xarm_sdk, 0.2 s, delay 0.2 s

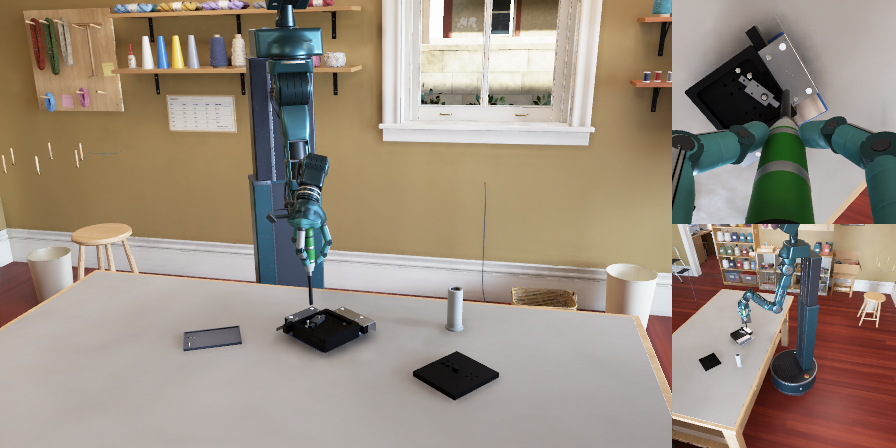R 448 -47 961, 4 0 -100, -82 57 -3, 25, tips 0 -21 151, 18 10 151, -18 10 151. Base. Camera 1959 -369 1548, -92 24 -30, 26 96 -3
arm.set_servo_cartesian([448.4, -46.7, 960.6, -178.4, 1.2, -124.8])
arm.set_gripper_position(141)
arm.move_thumb(0.0, -20.7, 150.9)
arm.move_index(18.0, 10.4, 150.8)
arm.move_middle(-17.6, 10.2, 150.6)
base.move(0.0, 0.0, 0.0)

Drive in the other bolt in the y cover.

arm.set_servo_cartesian([472.3, -89.7, 968.3, -178.8, 0.9, -124.8])
arm.set_gripper_position(55)
arm.move_thumb(0.0, 1.7, 138.7)
arm.move_index(-10.1, -6.7, 131.7)
arm.move_middle(9.4, -6.8, 131.6)
